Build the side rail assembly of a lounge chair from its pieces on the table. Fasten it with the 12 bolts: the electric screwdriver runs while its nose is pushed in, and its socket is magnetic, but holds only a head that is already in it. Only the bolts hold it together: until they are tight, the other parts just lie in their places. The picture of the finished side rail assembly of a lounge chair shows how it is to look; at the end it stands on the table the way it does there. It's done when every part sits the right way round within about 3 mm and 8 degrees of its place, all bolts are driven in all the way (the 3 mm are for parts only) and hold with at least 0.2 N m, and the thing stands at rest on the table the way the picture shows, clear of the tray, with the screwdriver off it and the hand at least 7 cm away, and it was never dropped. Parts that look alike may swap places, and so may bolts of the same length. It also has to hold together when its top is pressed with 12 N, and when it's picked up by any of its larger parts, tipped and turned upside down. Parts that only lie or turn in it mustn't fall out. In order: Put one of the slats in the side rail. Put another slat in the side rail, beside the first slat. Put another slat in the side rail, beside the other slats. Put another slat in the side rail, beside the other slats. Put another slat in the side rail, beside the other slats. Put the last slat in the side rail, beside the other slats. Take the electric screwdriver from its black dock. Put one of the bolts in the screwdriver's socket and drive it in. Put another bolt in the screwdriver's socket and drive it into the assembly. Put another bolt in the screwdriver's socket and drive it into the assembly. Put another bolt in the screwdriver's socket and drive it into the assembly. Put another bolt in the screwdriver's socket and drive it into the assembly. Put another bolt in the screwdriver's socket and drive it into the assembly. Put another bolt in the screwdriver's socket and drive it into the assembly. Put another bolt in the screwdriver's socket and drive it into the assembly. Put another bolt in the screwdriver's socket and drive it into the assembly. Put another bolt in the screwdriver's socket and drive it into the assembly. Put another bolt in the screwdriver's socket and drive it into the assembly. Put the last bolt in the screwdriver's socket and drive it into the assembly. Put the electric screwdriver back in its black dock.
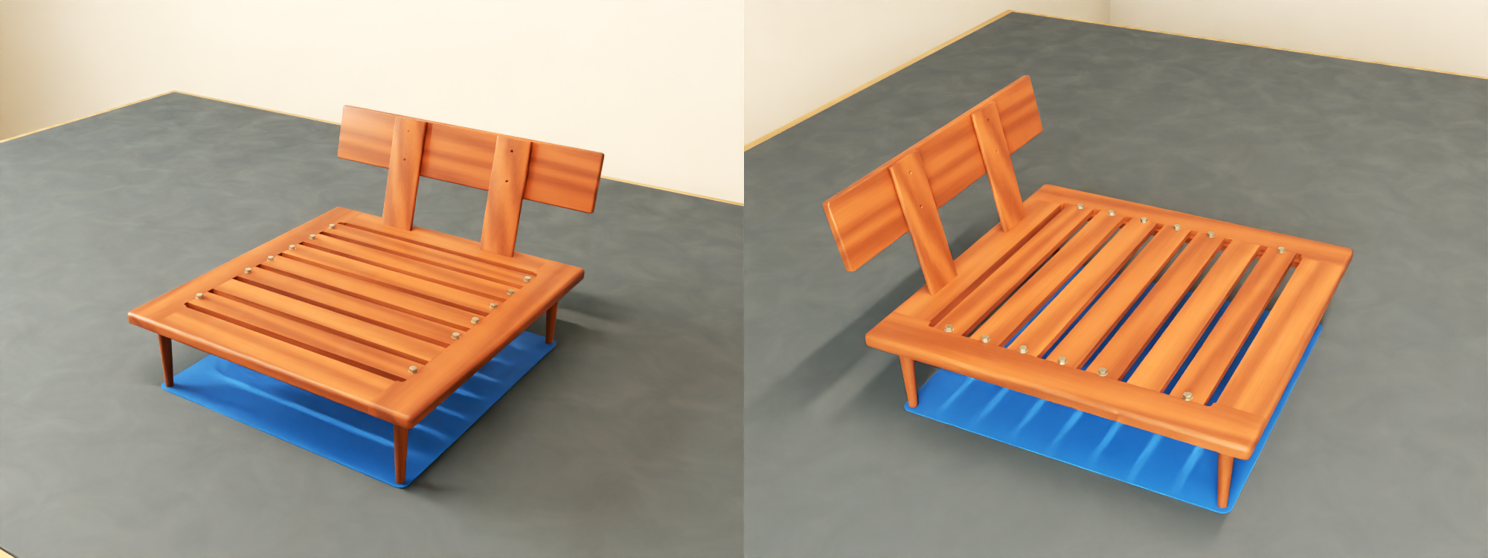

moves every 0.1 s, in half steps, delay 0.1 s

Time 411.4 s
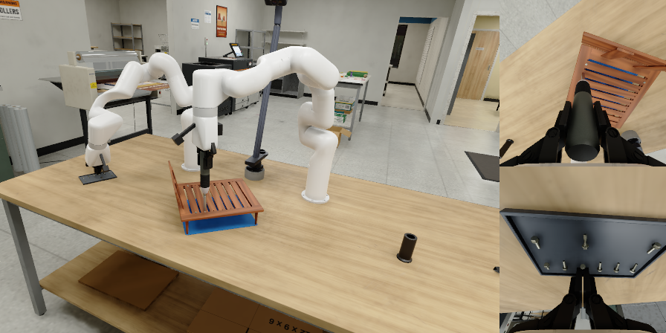C523 R321661584475593527427500432002e388538631 L465600479499600500442500582032e555531536

L497498504
L494498503
L494500501
L496500497
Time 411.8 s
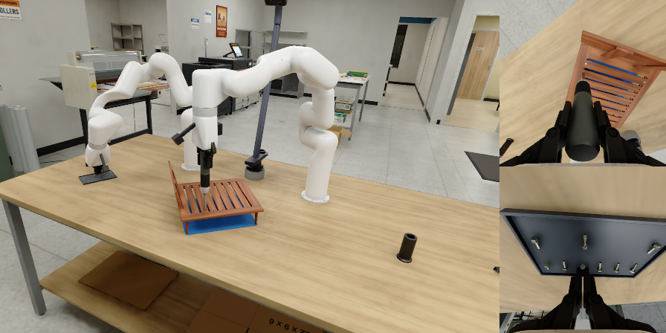C523 R321661584475593527427500432002e388538631 L465600480500600499442501582032e555531537

L499500494
L501500496
L504500497
L504500501
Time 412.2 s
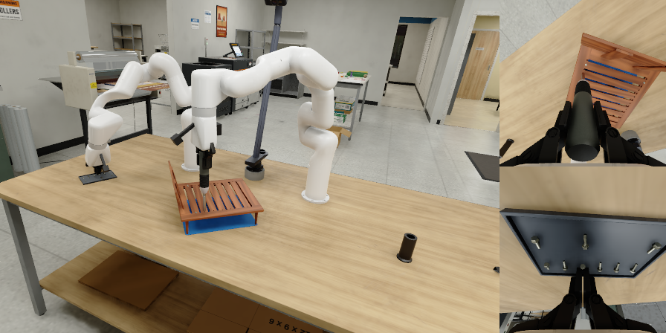C523 R321661584475593527427500432002e388538631 L465600479500600500442500582032e555531536

L504500503
L501500504
L496502503
L496502501
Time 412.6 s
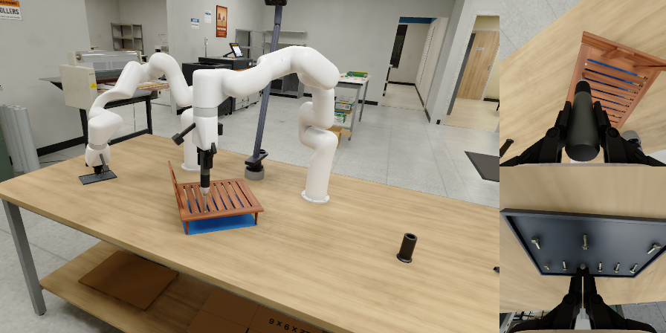C523 R321661584475593527427500432002e388538631 L465600479500600499442500582032e555531537

hold
hold
hold
hold
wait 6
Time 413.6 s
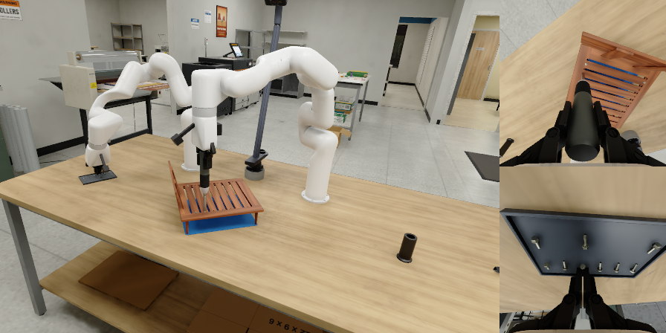C523 R321661584475593527427500432002e388538631 L465600479500600499442501582032e555531536

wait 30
R500500500 L500502500
R500496498 L500504500
R500488498 L502506500
R500480498e517488492 L502510500
R500474498 L502510500
R505470493498500498500 L502510500
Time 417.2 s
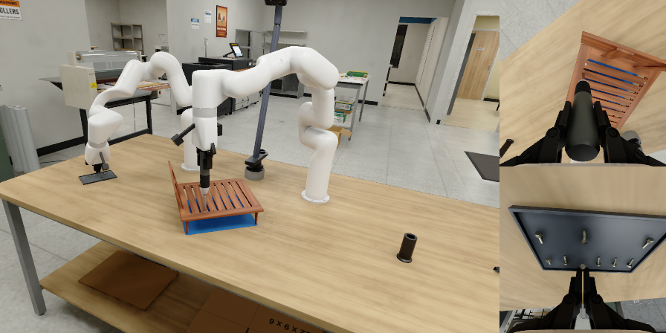C523 R321658583475593527427500432002e390537630 L465601479500600499442500582032e555531536

R509466489497498496500 L502510500
R517466476495494495500 L502510500
R525468462491490491500
R535472447488488487500 L502510500
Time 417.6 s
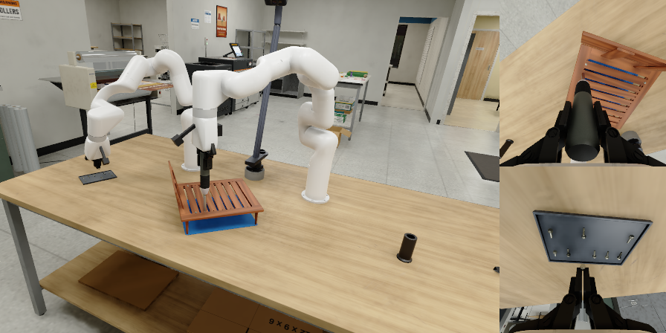C523 R324651580477594524429500429002e396533629 L465601479500600499442500582032e555531536

R546476435486486484500e518492498
R556480422483482480500 L502510500
R559482413483480478500
R559486411483480476500
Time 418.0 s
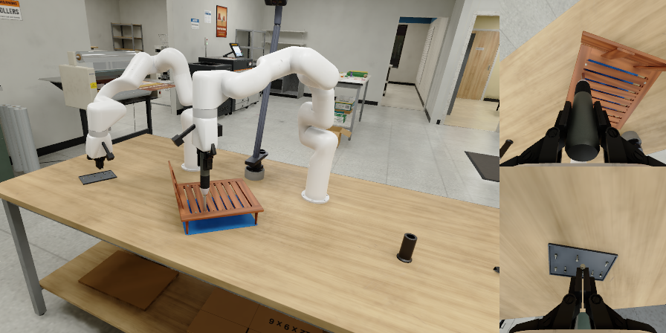C523 R335646565487599511438500421002e400531629 L465601479499600499442500582032e555531536

R557486412483480476500
R561486413484480474500
R567484410486480474500e455526498 L500510500
R565484413487480476500
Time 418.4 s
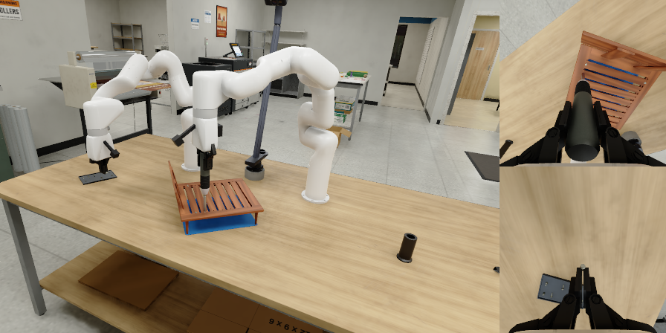C523 R348642546504600498451501413002e392536632 L465601479499600499442500582032e555531537

R561482413486480474500 L500510502
R558482420488482473500
R558482420490480473500
R558484422491480475500
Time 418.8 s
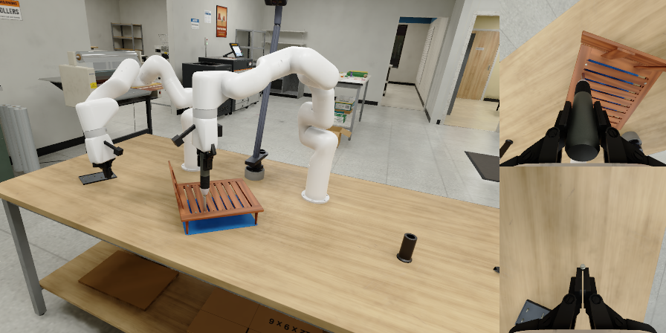C523 R362638527524597491464500407002e381543629 L465602480500600499442501582032e555531537

R557484426493482475500
R556484434493484477500
R551482441495486480500
R540482454496490484500 L500510500
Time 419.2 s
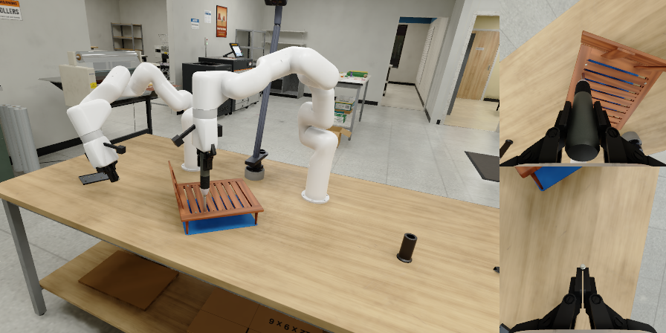C523 R374635512542590491478501403002e372552620 L465602480500600499442501582032e555531537

R532480467496492488500
R523480479499496492500
R519482487499498496500e505494489
R511488494
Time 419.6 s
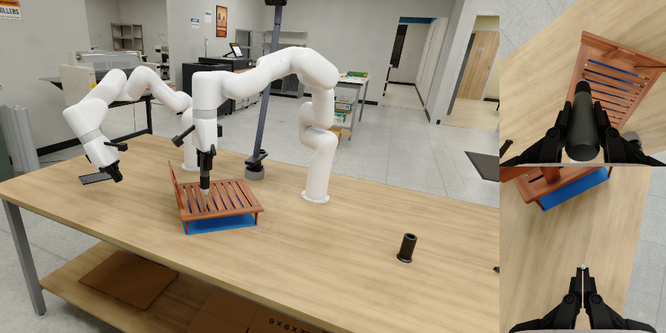C523 R381630505550586492483501402002e369556614 L465602479500600499442501582032e555531536

R506492499
R506496501
hold
hold
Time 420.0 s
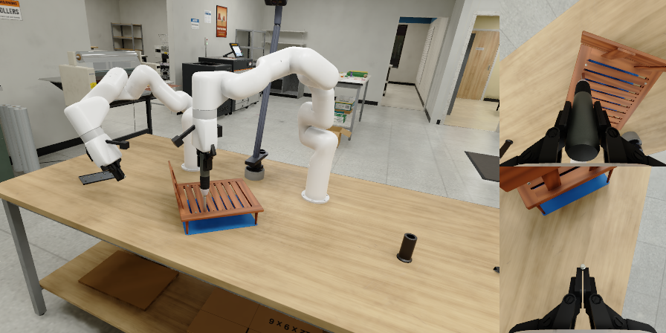C523 R382629505550586492483500401002e371555614 L465602479500600499442501582032e555531536

R498500500
L500508502
hold
L500508500
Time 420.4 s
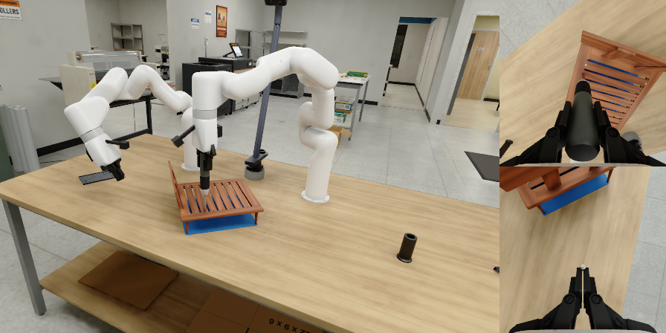C523 R382629505550586492483500402002e371555614 L465602480500600499442501582032e555531536

hold
L500510498
hold
hold
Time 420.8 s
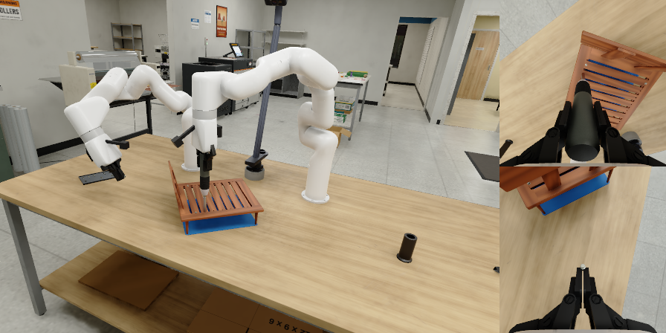C523 R382629505550586492483500401002e371555614 L465602479500600499442500582032e555531536

hold
L502510500
hold
hold
L502510500
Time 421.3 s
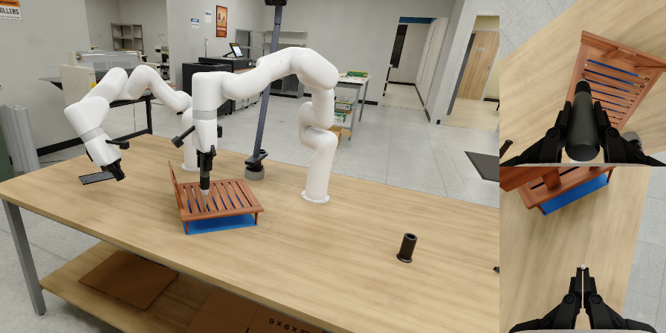C523 R382629505550586492483500401002e371555614 L465602479500600499442500582032e555531536

hold
hold
hold
hold
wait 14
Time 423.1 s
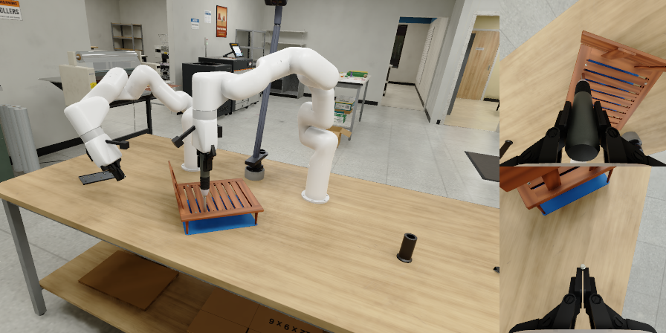C523 R382629505550586492483500401002e371555614 L465602479500600499442500582032e555531536

hold
L502508500
L502504500
L502498500
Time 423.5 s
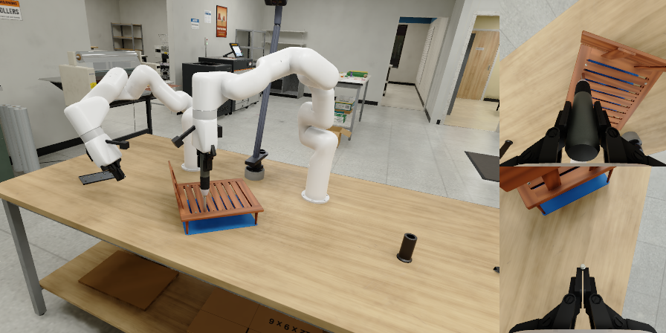C523 R382629505550586492483500401002e371555614 L465602479500600499442500582032e555531536

L502490500
L502478498
L502462498502498502500
L501440496504494503500
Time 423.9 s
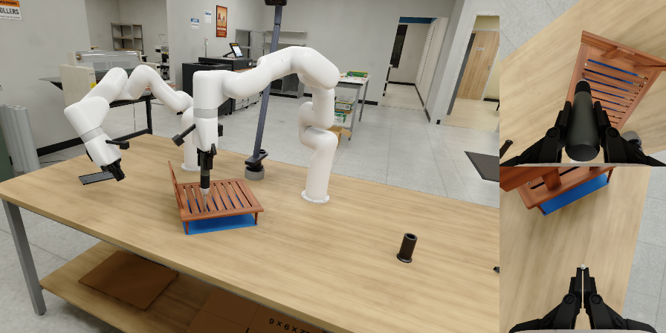C523 R382629505550586492483500401002e371555614 L465600480499600500442500582032e556531537

L501434496505490505500
L505424495509488509500
L505414495512484513500
L501412492514480516500
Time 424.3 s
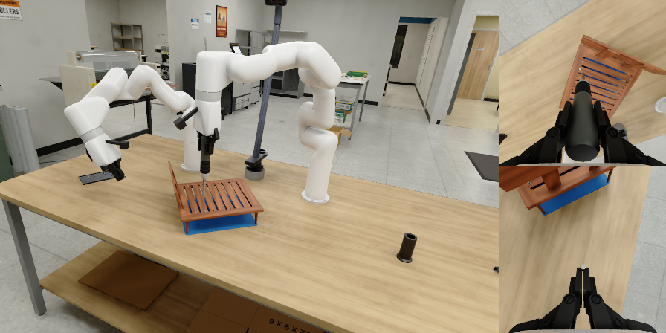C523 R382629505550586492483500401002e371555614 L466585479494600505436492577032e557530536

L490422497515478520500
L480442503515476522500
L465464513515476522500
L452480519513474522500
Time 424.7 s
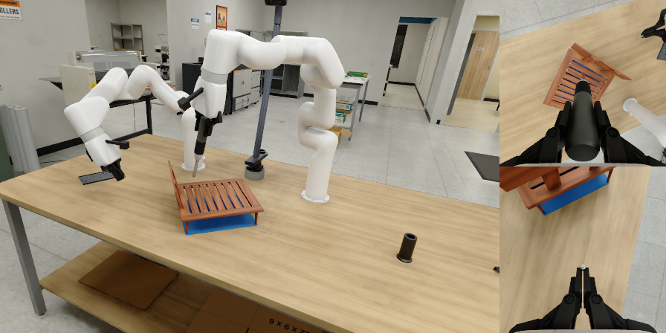C523 R382629505550586492483500402002e371555614 L463571479477596513427474563032e559530536

L437500529513476522500
L420514539511476525500
L413528544509476525500
L413532544507478525500
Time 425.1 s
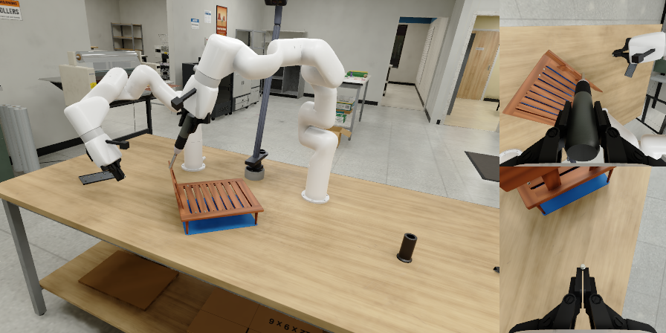C523 R382629505550586492483500401002e371555614 L448572485458590516422456545032e560529537

L418536539505478524500
L422540537505480520500
L432538533504486518500
L443532524502488514500
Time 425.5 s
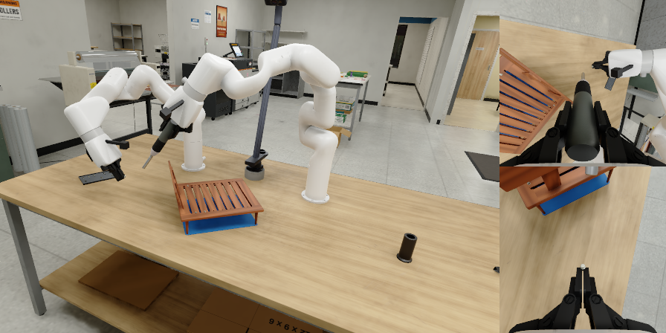C523 R382629505550586492483500401002e371555614 L430580494443581513424442531032e558529539

L456524518501492510500
L468522518501496506500
L479516511
L487508506
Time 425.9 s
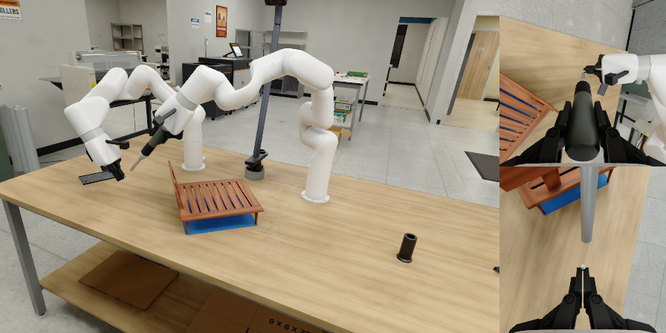C523 R382629505550586492483500401002e371555614 L422586497438578510426438526032e553531539

L494502501
L498498500500500502500
hold
L500500500
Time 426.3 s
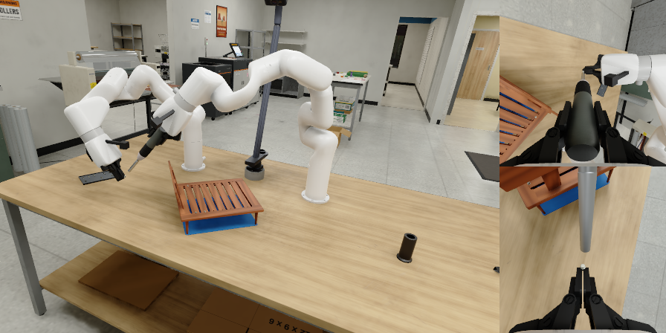C523 R382629505550586492483500401002e371555614 L421587498438577510427437526032e552532538

hold
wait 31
R500498500
R504496499
R508490497
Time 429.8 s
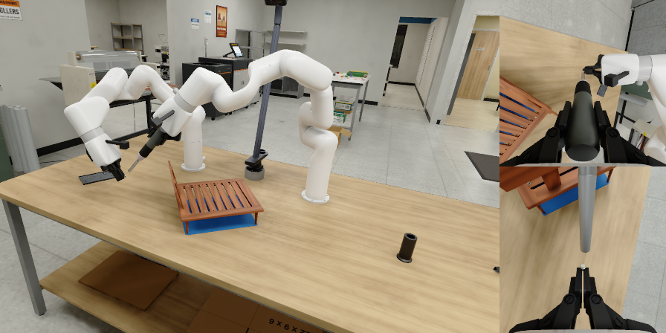C523 R382629505550586492483501401002e371555614 L421587498438577510427437526032e552532538

R512486496
R512484496
R512484496
R510486497
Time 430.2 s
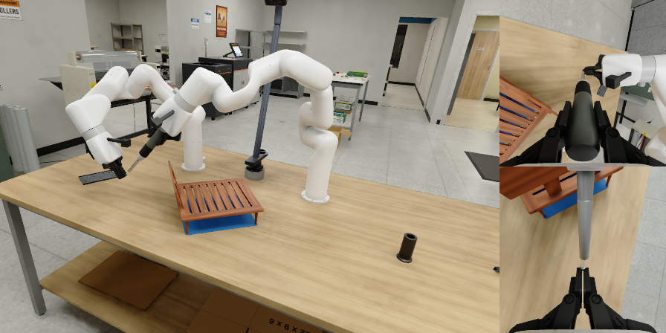C523 R384626504550586492483500402002e371554614 L421587498438577510427437526032e552532538

R506488497
R504490497
hold
R504498499
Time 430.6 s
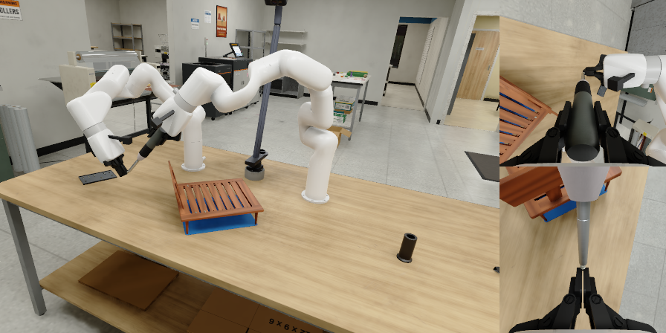C523 R386623504550586492483500402002e372553613 L421587498438577510427437526032e552532538

R504500499
R506496499
R506496497
R506498497 L500498500
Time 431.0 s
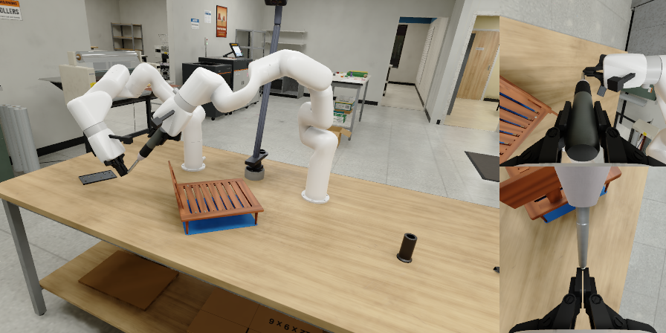C523 R386623504550586492483501402002e372553613 L421587498438577510427437526032e552532538

R506502497
R504504499500500502500
R504500499501498508500
R500496498502500514500 L498496500498502502500
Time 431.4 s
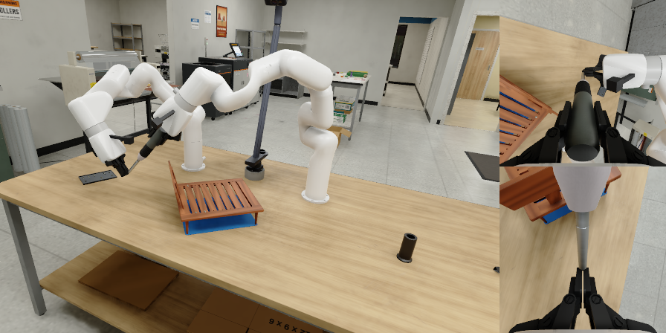C523 R387623503549587492483501401002e372553613 L421587498438578510426438526032e552532538

R500494498502500516500 L498496500489514506500
R500496500502500514500 L498500502481524507500
R500498500501500510500 L500500502479528507500
R500498500501500508500 L500498502476530505500
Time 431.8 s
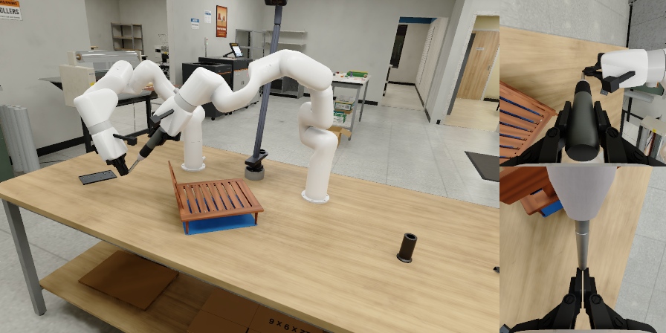C523 R387623503539592493483500401002e376549612 L421587498438578509430439538032e552532538

R500498500 L498498502476530505500
R500498500500500502500 L498498502476530505500
L498500500478530505500
L498500500478530505500
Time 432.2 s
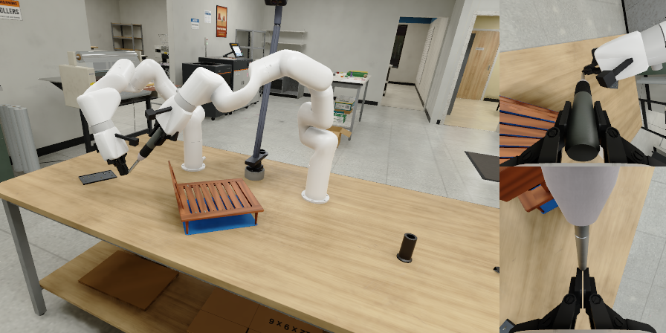C523 R387622503536593494483500401002e377547612 L421587498437578509443447563032e553531538

L498498502476530505500
L499498504477530507500
L498498502477530507500
L498498502478530505500
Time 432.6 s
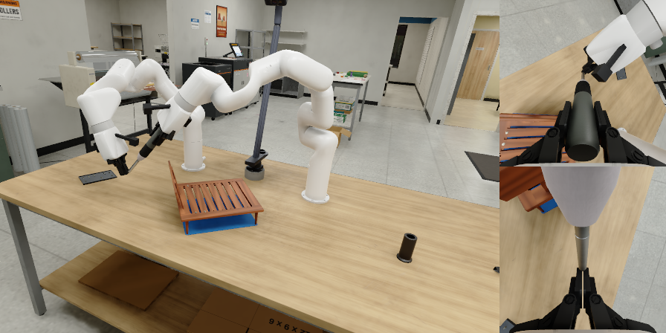C523 R387622503535593494483500401002e378547612 L421587498437577509461458582032e553531537

R500498500501500506500 L498498502478530505500
R500496500503500510500 L500498502479530507500
L500496502476530505500
R500498500500500502500 L498496502480526505500
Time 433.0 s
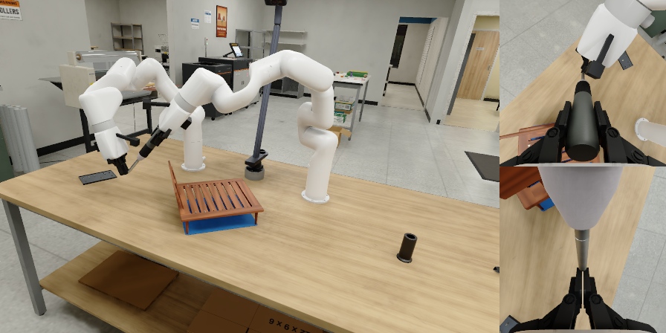C523 R387622503532595495483501401002e379546611 L421587498437577509482474595032e553531537

L498500502488516504500
L500500500498506502500
L498498502
hold
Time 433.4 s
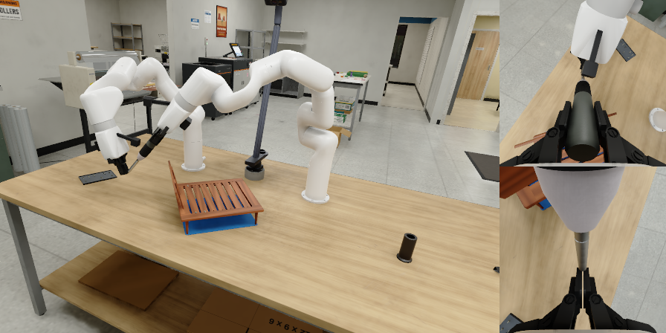C523 R387622503531595495483501401002e379545611 L420587498437577509494483598032e553531537

hold
hold
R500498498
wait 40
R500502500500500500514
R500502500500500500503
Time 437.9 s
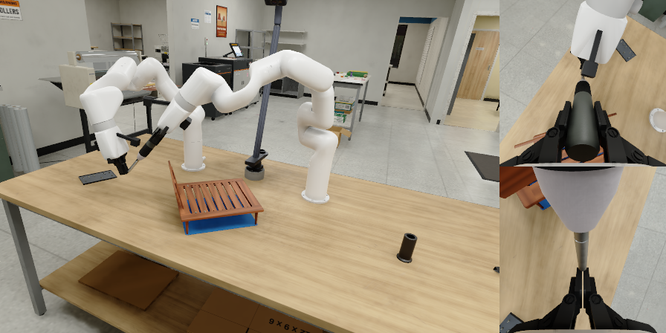C523 R387622503531595495483501401002e379546611 L420587498437577509494483598032e553531537

hold
R500500500
hold
hold
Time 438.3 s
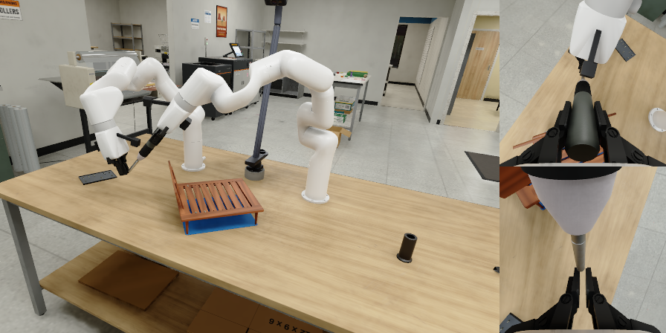C523 R387622503531595495483501401008e379546611 L420587498437577510494483598032e553532537

R498502500 L502494498
R494504501 L506492499
R492508503500502500500 L510488501
R487512508500510502500 L515484506500498498500
R481518513501518504500 L524478513499496494500
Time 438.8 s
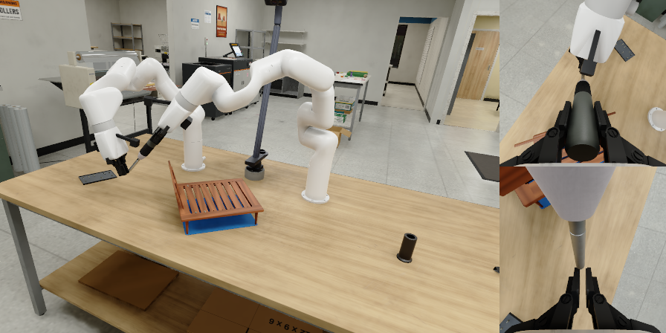C523 R386623503531595495483501401008e379546611 L421586498437577510494483598032e554531537

R474518520501530506500 L535468522499492490500
R471518526503542508500 L547462532498490488500
R466518535503556510500e546460530 L557456547498488484500
R465520543506568511500 L561456552499484478500
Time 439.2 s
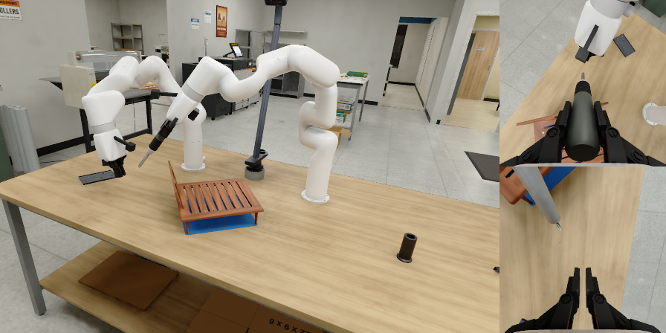C523 R381627507525596490461501408008e382542616 L429580504442581506488484598032e560528543

R462520547508576511500 L561454561501482476500
R460520552511580511500 L561452564501482476500
R459520556513584508500 L557458567501482474500
R459518556513582506500 L550472560501482474500
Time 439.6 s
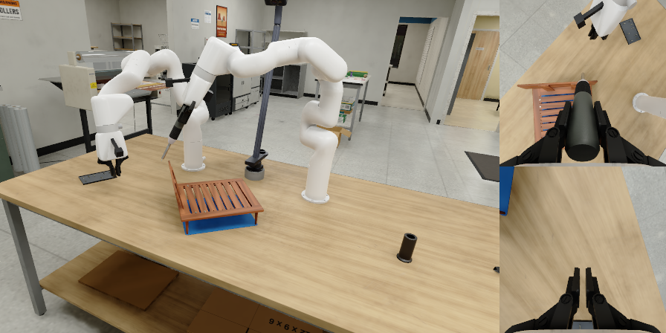C523 R372631517510599487418501443008e397533620 L442571516457590499473488596032e569525550

R457518558515582504500 L539500549502480471500
R459518556514582502500 L523520539504480473500
R461520556516584500500 L508550531506480471500
R464518547516582498500 L498568514506480473500
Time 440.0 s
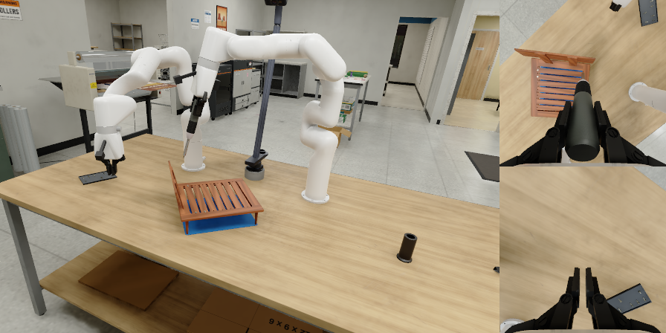C523 R363635530501600495400501503008e409528617 L451569528476597496458494590032e569525552

R460516548516584496500 L493580511507484477500
R459518552515582492500e474510499 L491578509506488481500
R459518552513584490500 L489568508504490485500
R464520551511582489500 L492558503503492490500
